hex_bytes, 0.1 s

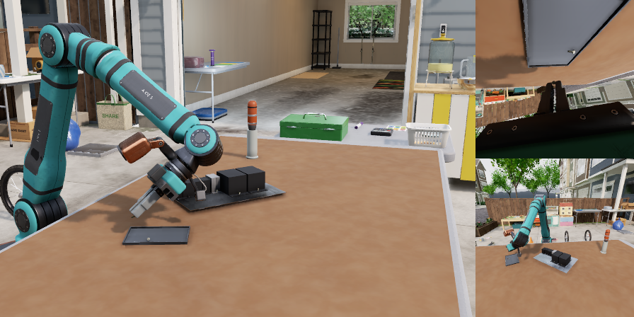R -240 412 1122, -70 63 -34, 43 0 -90, 6. Camera 475, 0 25 97, 100 0 0

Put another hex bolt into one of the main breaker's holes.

7F67CF7F275D82F765FF9
